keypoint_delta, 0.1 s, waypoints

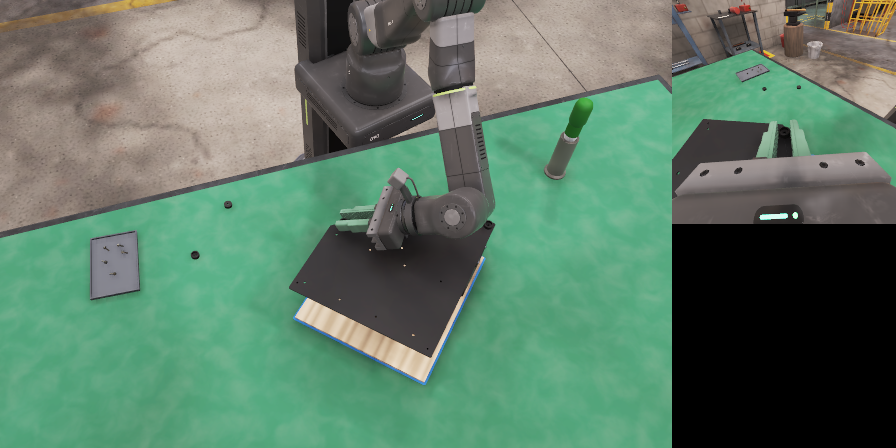R 15 905 654, -84 47 28, 32 0 95, 17. Camera 1057, 0 81 58, 100 0 0

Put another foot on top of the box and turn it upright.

R504514498495484509491483498
